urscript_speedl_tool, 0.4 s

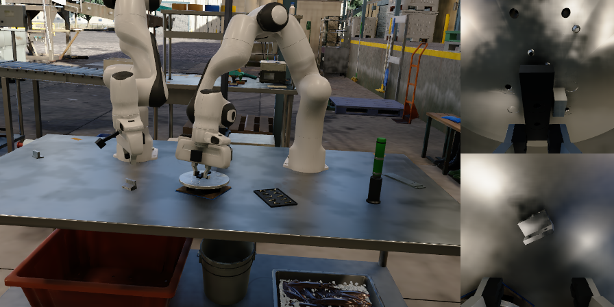R -323 439 1483, 6 100 4, -47 0 88, 57. L -82 483 1477, -8 99 -15, 88 0 -47, 17. Camera 1309, 1 27 96, 100 -4 0

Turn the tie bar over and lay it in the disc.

speedl(in_tool([0.000, 0.000, 0.000, 0.00, 0.00, 0.00]), a=5) # right
rq_move(72) # right
speedl(in_tool([0.001, 0.003, 0.013, 0.00, 0.00, 0.00]), a=5) # left
rq_move(255) # left
